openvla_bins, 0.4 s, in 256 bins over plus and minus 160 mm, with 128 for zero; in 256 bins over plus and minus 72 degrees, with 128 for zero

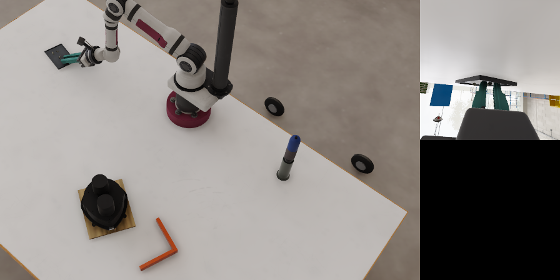R -575 -322 2151, -85 2 52, -32 77 -55, 11. Camera 1655, 6 -56 -83

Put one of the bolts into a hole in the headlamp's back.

128 129 128 128 128 128 0
